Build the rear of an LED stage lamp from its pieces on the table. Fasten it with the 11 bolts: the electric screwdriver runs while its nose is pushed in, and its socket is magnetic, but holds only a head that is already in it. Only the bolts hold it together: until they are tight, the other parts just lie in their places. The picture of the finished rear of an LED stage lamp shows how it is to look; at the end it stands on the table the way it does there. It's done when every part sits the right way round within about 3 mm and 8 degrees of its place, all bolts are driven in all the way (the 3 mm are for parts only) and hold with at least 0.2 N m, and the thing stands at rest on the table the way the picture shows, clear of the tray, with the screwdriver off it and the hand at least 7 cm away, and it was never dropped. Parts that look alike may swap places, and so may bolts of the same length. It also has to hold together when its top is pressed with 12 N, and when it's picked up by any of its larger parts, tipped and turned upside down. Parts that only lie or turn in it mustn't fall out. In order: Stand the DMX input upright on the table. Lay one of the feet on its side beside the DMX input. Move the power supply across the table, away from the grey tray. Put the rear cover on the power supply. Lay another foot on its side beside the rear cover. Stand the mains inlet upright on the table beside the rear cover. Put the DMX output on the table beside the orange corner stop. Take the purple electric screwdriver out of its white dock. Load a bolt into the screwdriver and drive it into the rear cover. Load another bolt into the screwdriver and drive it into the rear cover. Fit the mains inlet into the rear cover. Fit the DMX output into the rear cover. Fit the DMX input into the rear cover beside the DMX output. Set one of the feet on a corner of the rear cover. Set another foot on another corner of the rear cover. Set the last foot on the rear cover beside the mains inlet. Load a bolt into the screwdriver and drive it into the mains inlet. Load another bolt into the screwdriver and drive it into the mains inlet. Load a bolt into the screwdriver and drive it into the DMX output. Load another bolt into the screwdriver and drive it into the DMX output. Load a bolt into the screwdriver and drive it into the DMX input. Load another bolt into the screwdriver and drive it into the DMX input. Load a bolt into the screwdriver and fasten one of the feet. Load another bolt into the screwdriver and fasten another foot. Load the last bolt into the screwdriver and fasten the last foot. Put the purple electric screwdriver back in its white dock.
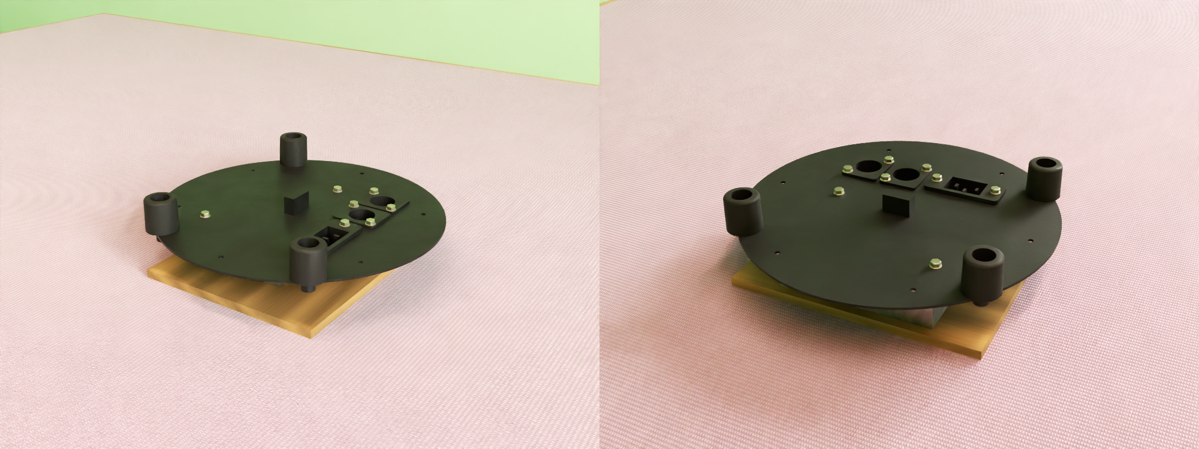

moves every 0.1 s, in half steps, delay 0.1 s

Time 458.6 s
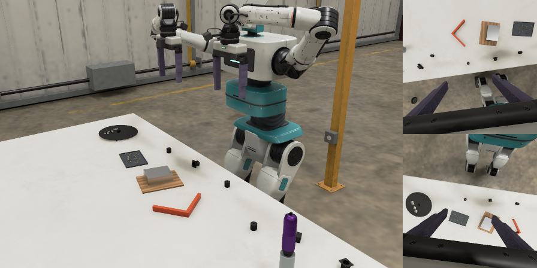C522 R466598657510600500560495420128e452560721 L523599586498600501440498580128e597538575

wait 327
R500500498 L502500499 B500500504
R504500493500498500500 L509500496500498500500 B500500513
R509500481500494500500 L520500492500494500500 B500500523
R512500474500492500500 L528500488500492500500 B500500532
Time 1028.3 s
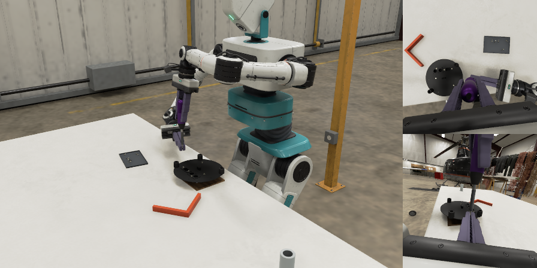C522 R480667631520507402402496480002e487627755 L477640629482598492441496580033e521572566

L502512500
L502512500
L500510502
hold
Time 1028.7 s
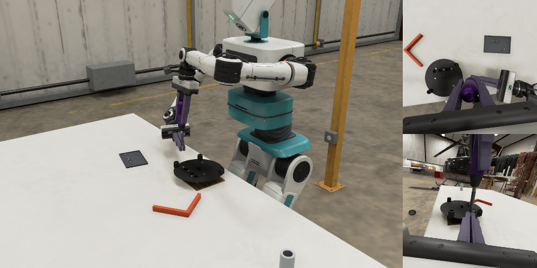C522 R481667631520507402402495480002e487627755 L477641629483598491440496580033e520573567

hold
L502506500
hold
hold
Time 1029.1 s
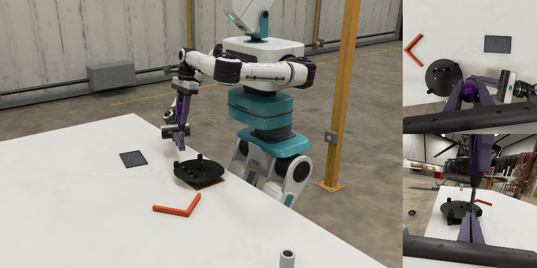C522 R481667631520507402402495480002e487627755 L477641629483598491440497580033e520573567

L500502502
L499498504
L500496502
L500496502
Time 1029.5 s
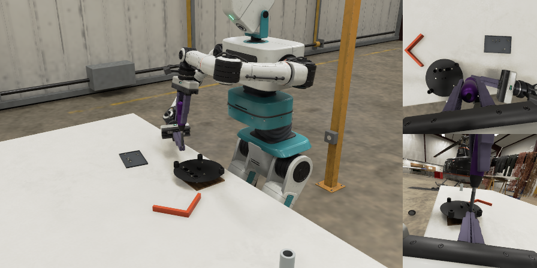C522 R480667631520507402402495480000e487627755 L477641629483598491440497580033e520572567

hold
hold
hold
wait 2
L500500502
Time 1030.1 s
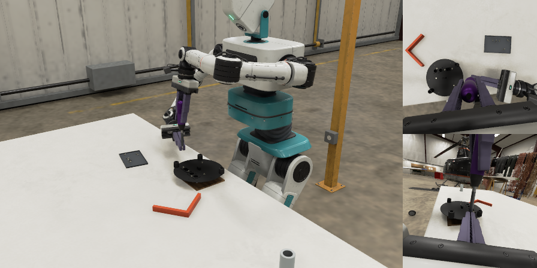C522 R481667631520507402402495480002e488627755 L477640629483598491441497580033e520572567

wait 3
R500498498500500500514
R500498500500500500510
hold
R502498500
hold
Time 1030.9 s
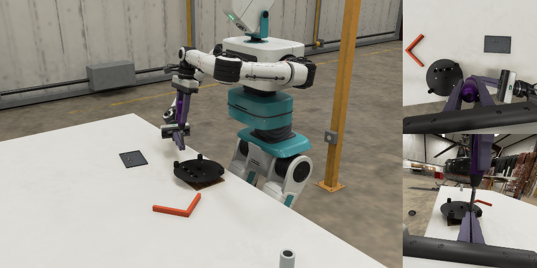C522 R481666631520506402402495480016e487627755 L477640629483598491441497580033e520573567

hold
R500504502
R499504506
R498504510
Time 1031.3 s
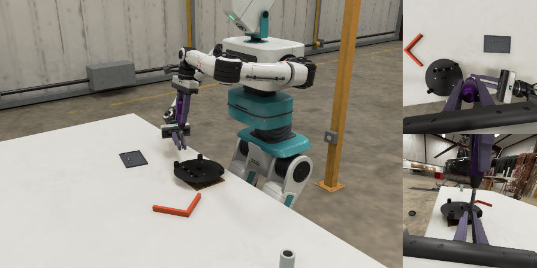C522 R481667631520506402402495480012e488627755 L477641629483598492441496580033e520573567

R496508516
R495508519
R497504514
hold
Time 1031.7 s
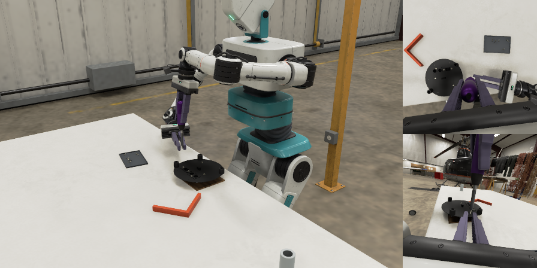C522 R480668635520506402402495480012e489626757 L477640629483598492441496580033e520573567

hold
hold
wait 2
R500500500
hold
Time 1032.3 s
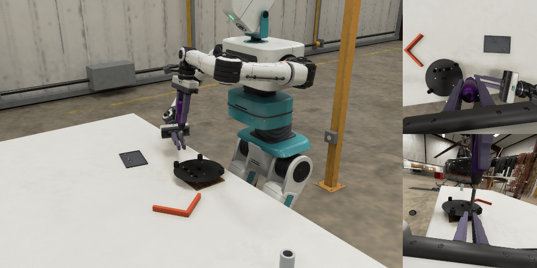C522 R480668635520507402402495480012e489626757 L477640629483598492441496580033e520573567

hold
hold
hold
hold
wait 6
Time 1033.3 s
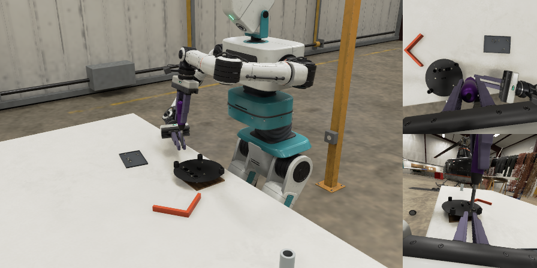C522 R480668635520507402402495480012e489626757 L477640629483598492441496580033e520573567

hold
hold
hold
hold
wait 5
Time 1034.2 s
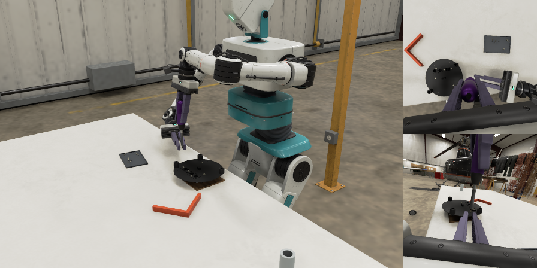C522 R480668635520507402402495480012e489626757 L477640629483598492441496580033e520573567

R500500502500500500503 L500498498
R494500509503500497500 L508500485
R485502519509502490500 L515500464
R473506518525508473496 L524502442
R464510512543514457500 L532504425
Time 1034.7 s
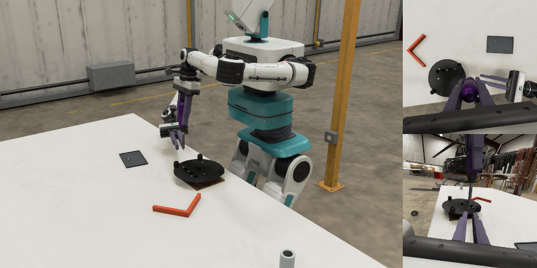C522 R475668638518517403402513484015e486621758 L480641620482598492441496580033e524573559

R460510511550518452500 L533506421
R458508511550522452500 L531504423499500498500
R460508511546524455500 L528502426
R462508512545528459500 L529504431
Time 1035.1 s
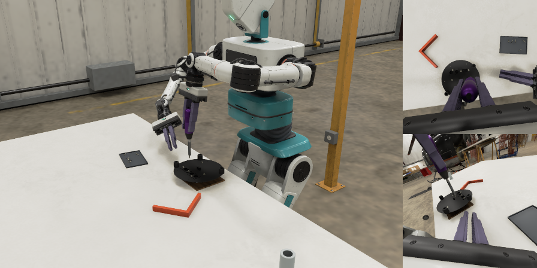C522 R466669638514543411410544507011e476608757 L486642605483598492441497581033e536574545

R464506512544530461500 L528506435
R462506512542534463500 L528506435
R460508513543536465500 L528504435
R458508513545542465500 L524510444
